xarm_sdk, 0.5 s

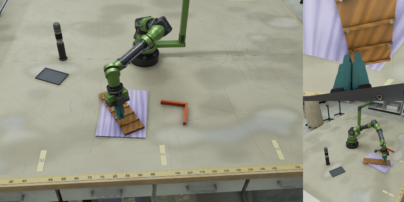R 523 -137 71, 21 11 -97, -43 90 1, 6. Camera 1506 -97 1079, -73 7 -68, 8 100 2
arm.set_servo_cartesian([522.6, -136.7, 70.8, 179.2, 13.9, -154.8])
arm.set_gripper_position(55)

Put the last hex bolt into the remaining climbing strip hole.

arm.set_servo_cartesian([521.0, -138.0, 58.4, 179.2, 13.9, -154.9])
arm.set_gripper_position(34)
